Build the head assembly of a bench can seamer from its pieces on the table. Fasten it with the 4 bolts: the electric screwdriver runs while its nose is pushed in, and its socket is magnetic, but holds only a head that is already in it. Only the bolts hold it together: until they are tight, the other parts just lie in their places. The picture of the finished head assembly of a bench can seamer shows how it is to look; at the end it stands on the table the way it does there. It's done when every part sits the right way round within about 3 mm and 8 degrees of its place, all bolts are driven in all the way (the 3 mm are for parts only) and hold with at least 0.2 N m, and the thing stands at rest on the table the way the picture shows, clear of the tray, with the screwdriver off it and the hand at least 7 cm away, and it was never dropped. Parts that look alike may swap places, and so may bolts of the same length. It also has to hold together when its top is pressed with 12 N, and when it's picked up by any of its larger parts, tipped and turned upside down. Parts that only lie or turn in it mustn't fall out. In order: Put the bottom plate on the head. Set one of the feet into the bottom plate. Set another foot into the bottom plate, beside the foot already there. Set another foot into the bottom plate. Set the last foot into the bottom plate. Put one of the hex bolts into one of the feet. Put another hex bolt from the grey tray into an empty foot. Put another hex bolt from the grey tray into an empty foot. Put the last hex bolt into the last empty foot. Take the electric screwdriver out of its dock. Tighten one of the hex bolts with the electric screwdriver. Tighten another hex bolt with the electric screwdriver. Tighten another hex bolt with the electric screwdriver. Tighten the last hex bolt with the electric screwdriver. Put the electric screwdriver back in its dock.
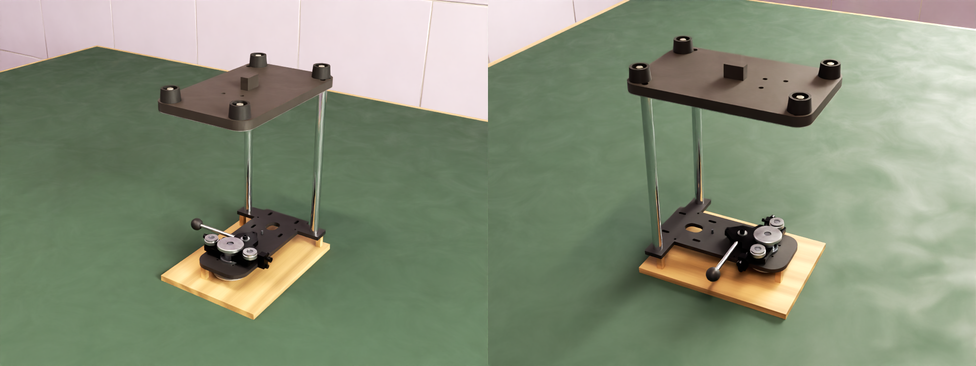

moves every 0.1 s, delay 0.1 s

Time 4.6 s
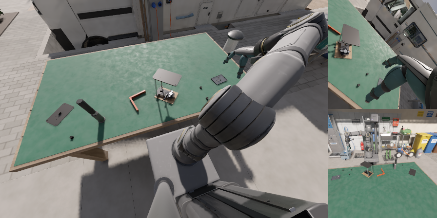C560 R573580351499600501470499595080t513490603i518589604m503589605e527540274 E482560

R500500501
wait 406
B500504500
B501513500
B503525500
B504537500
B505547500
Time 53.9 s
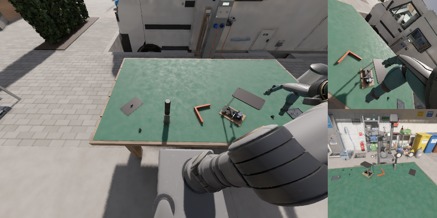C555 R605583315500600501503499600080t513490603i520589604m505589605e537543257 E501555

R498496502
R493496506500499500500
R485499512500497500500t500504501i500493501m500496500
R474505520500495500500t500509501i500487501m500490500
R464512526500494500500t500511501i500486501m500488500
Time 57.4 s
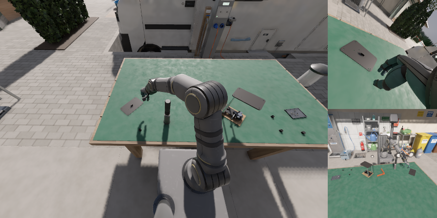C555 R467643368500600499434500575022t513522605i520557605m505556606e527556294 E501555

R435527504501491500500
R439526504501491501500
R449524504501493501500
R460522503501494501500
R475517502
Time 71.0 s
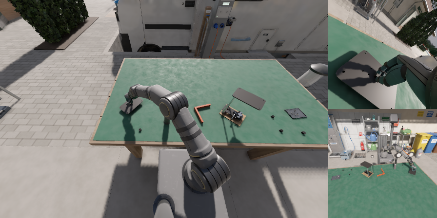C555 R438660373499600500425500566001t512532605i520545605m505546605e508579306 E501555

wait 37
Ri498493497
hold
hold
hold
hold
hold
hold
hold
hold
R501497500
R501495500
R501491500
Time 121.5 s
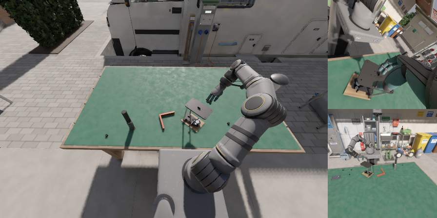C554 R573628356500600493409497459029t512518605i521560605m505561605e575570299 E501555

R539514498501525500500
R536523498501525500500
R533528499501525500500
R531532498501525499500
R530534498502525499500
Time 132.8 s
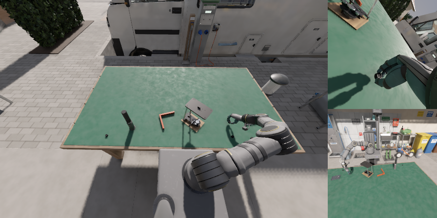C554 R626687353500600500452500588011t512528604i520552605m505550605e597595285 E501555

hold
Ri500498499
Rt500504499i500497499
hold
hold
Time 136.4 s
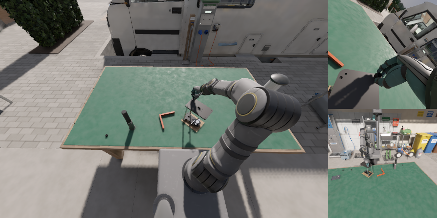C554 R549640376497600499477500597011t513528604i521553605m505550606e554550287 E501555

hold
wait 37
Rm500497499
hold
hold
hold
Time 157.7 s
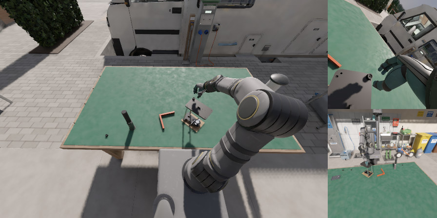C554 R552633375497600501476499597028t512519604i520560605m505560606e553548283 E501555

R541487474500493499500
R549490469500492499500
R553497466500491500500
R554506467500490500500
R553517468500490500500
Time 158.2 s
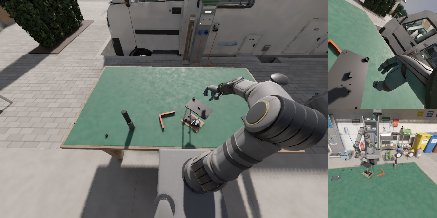C554 R569629364498600501467499594029t512518604i520560605m505561606e554547277 E501555

R552528469500490500500e535512496
R551538469500490500500
R550544468499490500500
R550547469499490499500
R549548470500490499500
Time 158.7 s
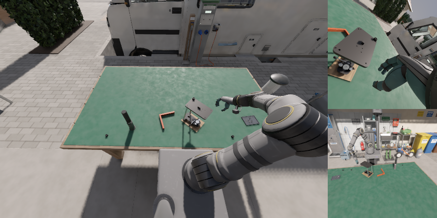C554 R589641352498600501454499589029t512518604i520560605m505561606e567551275 E501555

R548549470500490499500
R547550469500490499500
R546550469500491499500
R545549469500491499500
R545549470500491499500
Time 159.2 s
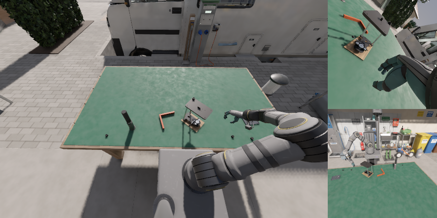C554 R607661340499600500443499582029t512518604i520561605m505561606e584564275 E501555

R545548471500490499500
R543546472500491499500
R537541475499492499500
R529533480499494499500
R518524487
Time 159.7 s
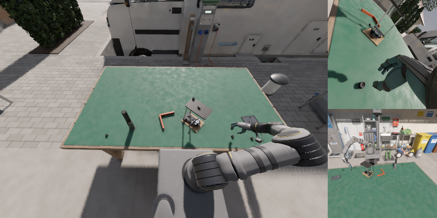C554 R624678329499600500433499574029t512518604i520561605m505561606e595581274 E501555

R510515493500498499500
hold
R502503499
R501501500500500500500
R500500500
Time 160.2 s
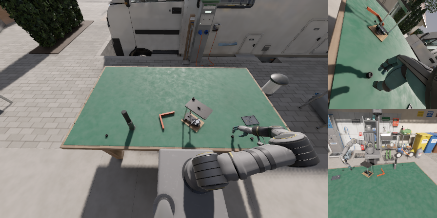C554 R628683327500600500431500573029t512518604i520561605m505561606e598588274 E501555

hold
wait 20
R498502500
R495505500
R493509499
R491513498
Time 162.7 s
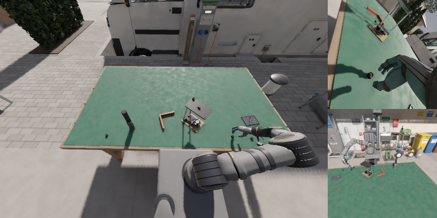C554 R627684326499600500431499573029t512518604i520561605m505561606e598588274 E501555

R491516498
R492517498
R495514499
R498510499
R499506500
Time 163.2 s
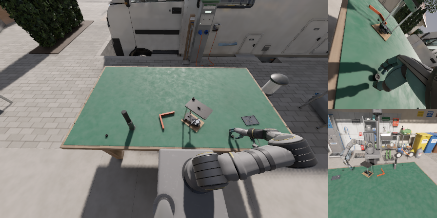C554 R624690326499600500431499573029t512518604i520561605m505561606e599590274 E501555

R500504500
hold
hold
hold
Rt500505500i500495500m500494500
hold
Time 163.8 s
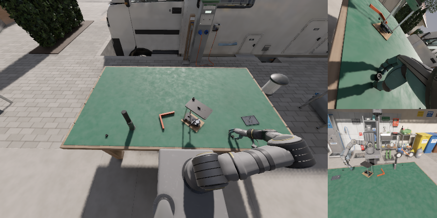C554 R624692325500600500431499573029t512519604i520560605m505561606e599591274 E501555

Rt500505500i500495500m500494500
Rt500505500i500495500m500494500
Ri500495500m500494500
Rt500504500i500495500m500494500
Rt500504500i500495500m500494499
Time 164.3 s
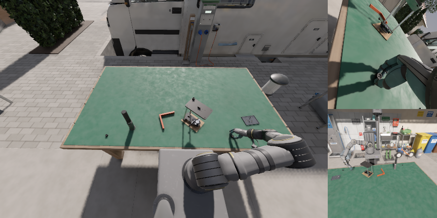C554 R624692326500600500431499573014t512525605i520552605m505552606e599591274 E501555

Rt500499500i499494500m500499499
R500499500t500503499i499499499m500498498
R499498501t501506498i499499499m500497499
R499496501
R499492501i500498500
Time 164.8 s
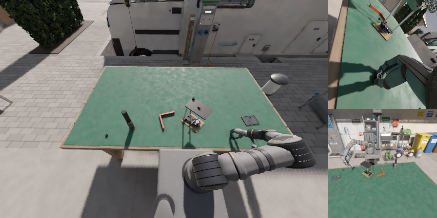C554 R624691325500600500431500573012t513526605i520551605m505550605e599591274 E501555

R499490501t500505499i500497499
R499489501
R500490501
R500491501
hold
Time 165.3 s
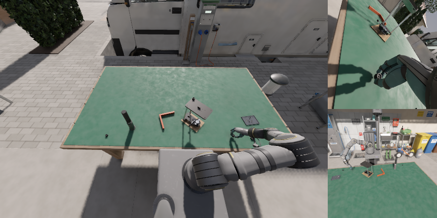C554 R624688326500600500431500573011t513526605i521550605m506550606e598589274 E501555

Ri499498500
hold
R500499500
hold
hold
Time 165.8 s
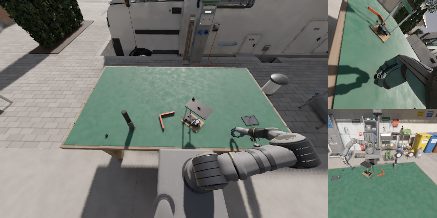C554 R624687326500600500431499573011t513526605i520550606m506550606e598588273 E501555

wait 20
Rt499505499
hold
hold
Rt500505499
hold
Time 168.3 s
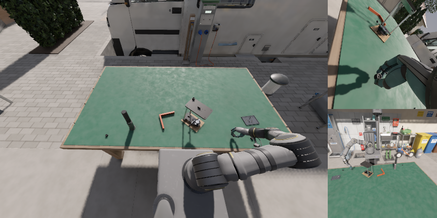C554 R624687326500600500431499573012t512526605i520550606m506550606e598588273 E501555

Rt501505499
hold
hold
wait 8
R498498501
R496495502
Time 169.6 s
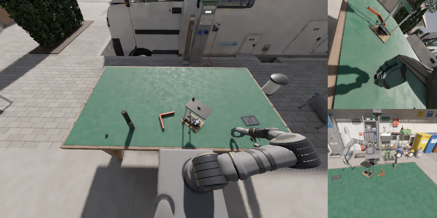C554 R624687326500600500431499573012t512526605i520550606m506550606e598588273 E501555

R491490504
R486483506
R478475510
R471467513
R464461516
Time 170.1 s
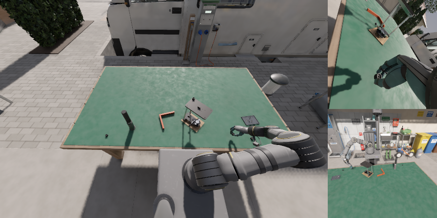C554 R620682327500600500431500573012t512526605i520550606m506550606e596583273 E501555

R460456518500500501500
R457453520
R455451520
R454450520
R453450520
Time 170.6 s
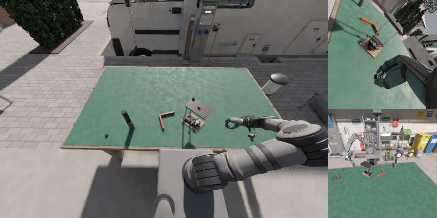C554 R606666334499600501432499573012t512526605i520550606m506550606e587567273 E501555

R454450520
R454451520
R453453520
R452457521501499501500
R450463521
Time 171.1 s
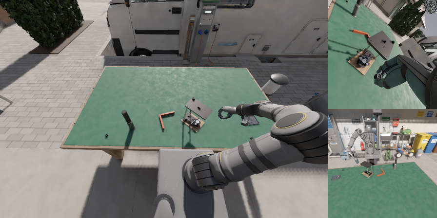C554 R588646342499600501432499573011t512526605i520550606m506550606e572554273 E501555

R448470522
R445478522500500501500
R442486522
R439493523500500502500
R437499525
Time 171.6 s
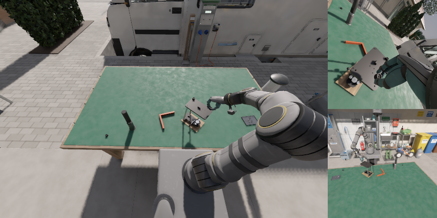C554 R567635350499600501431498573011t512526605i520550606m506550606e558547273 E501555

R439504525
R443507523
R450509520
R459511516
R470511513
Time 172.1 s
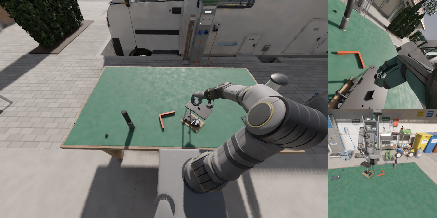C554 R544636359497600501431498572011t512526605i520550606m506550606e555547277 E501555

R480511509
R489510506
R495508503
hold
R500503501
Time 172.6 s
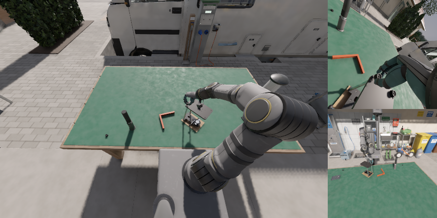C554 R536640362497600501431497572011t512526605i520550606m506550606e556549281 E501555

hold
hold
hold
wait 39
Rt501505499
hold
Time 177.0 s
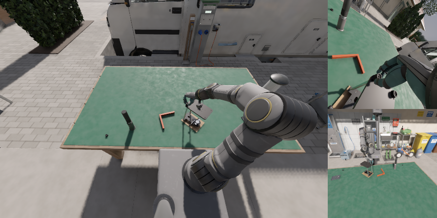C554 R536641363497600501431497573011t512526605i520550606m506550606e557549282 E501555

hold
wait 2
R501501501
R501503501501500500500
R501504501501500499500
R501505501
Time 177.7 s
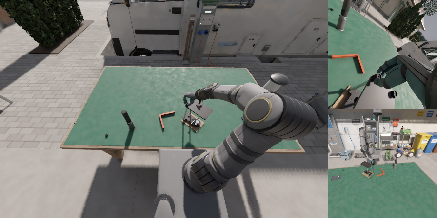C554 R536641363497600501431497572011t513526605i520550606m506550606e557549282 E501555

R500504501t500505499
R500504501
R501502500
hold
hold
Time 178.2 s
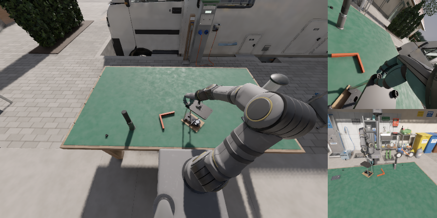C554 R536643363498600502431497572011t513526605i520550606m506550606e558550283 E501555

R500500500
hold
hold
hold
hold
hold
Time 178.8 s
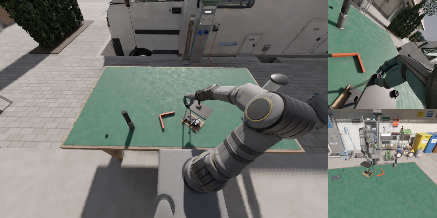C554 R536643363498600502431497572011t513526605i520550606m506550606e558550283 E501555

hold
Rt500504499i500499499m500498499
Rt500501500i500499500m500499500
Rt500499500i500501500m500501500
Rt500498500i500501500m500502500
Rt500498500i500502500m500502500
Rt500497500i500503500m500503500
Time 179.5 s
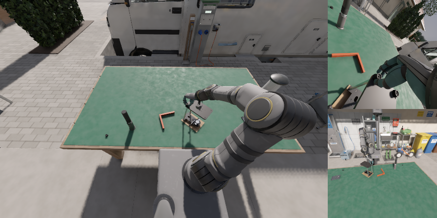C554 R536643363498600502431497572014t512524605i520551606m506551606e558550283 E501555

Rt500494500i500507500m500508500
Ri500508499m500508499
hold
Rt500499500i500503500
hold
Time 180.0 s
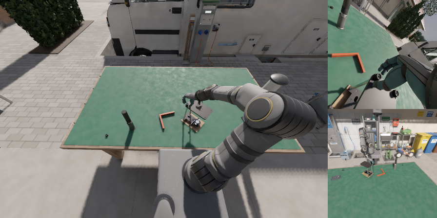C554 R536643363498600502431497572029t512518605i520560605m506560605e558550283 E501555

hold
Ri500499500
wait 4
R501499500
R501497500
R501493500
R502488501
R503483501
R505481501
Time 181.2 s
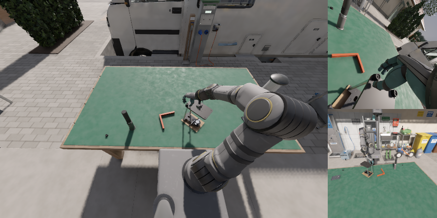C554 R536641363498600502431497573028t512519605i520560605m506560605e557549282 E501555

R505483501
R505487501
R504492501
hold
hold
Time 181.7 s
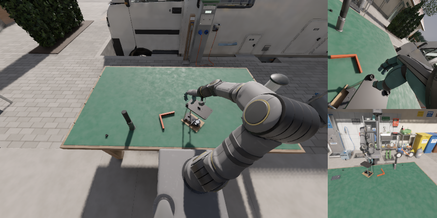C554 R538635363498600502431497572028t512519605i520560605m506560605e554547279 E501555

R501499501
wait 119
R500499500
R500497500
R500494500
R501490501
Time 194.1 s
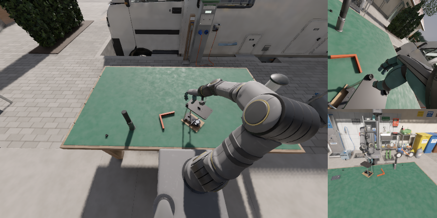C554 R538635363498600502431497572028t512519605i520560605m506560605e554547279 E501555

R501488501
R501488500
R500490500
R500493500
hold
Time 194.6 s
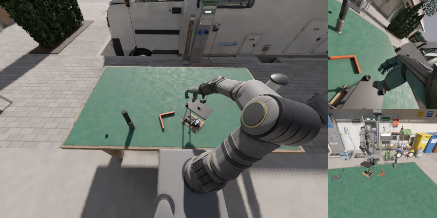C554 R538631363498600502431497572028t512519605i520560605m506560605e552546278 E501555

hold
hold
hold
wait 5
B500508500
B500522500
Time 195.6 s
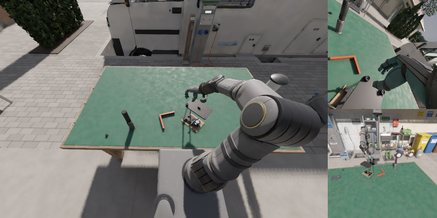C554 R538630363498600502431497572028t512519605i520560605m506560605e551546277 E501555

B500538499
B500549499
B500555499
B500554499
B500546499
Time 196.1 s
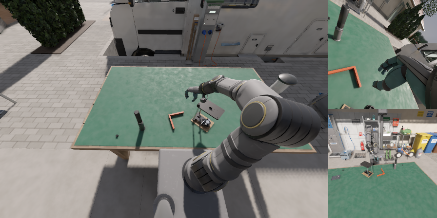C555 R539632361498600502431497572028t512519605i520560605m506560605e555548275 E501555

B500533500
B500517500
hold
hold
hold
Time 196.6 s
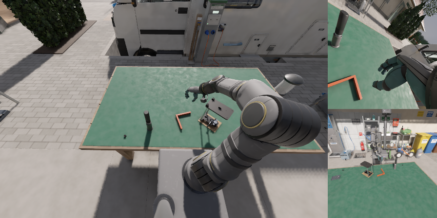C554 R540631363498600502431497572028t512519605i520560605m506560605e553548277 E501555

hold
hold
hold
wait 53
R500498500
R500496500
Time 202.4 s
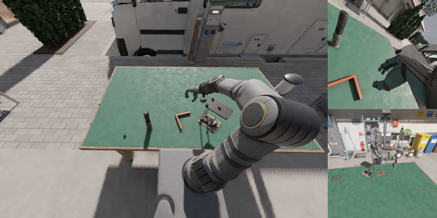C554 R541632364498600502431497572028t512519605i520560605m506560605e554548278 E501555

R495493499
R488490497
R475489495t500499500i500501500m500501500
R462489492
R449491490
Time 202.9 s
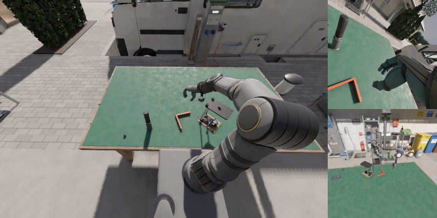C554 R536629363498600502431497572029t512518605i520560605m506560605e551547277 E501555

R440493490
R434495489
R432497488499500500500
R432497488
R432497488
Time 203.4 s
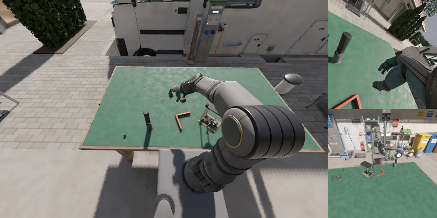C554 R513626359498600502431498572030t512518605i520560605m506561605e540545272 E501555

R431497488
R429497488
R429497489
R429497490
R430500489
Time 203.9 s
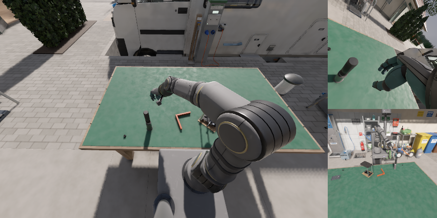C554 R486626354499600501431499572030t512518605i520560605m506561605e539545273 E501555

R432503487500500501500
R438512485
R445522483
R453536480500500500500
R460547478
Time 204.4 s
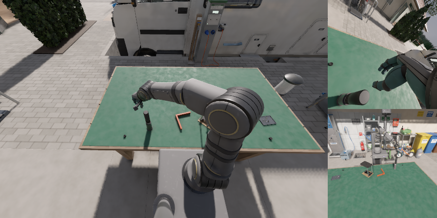C554 R461629349499600500431499572030t512518605i520560605m506561605e536548283 E501555

R465555477
R467558476
R469559475
R470560474
R471560474500500500500
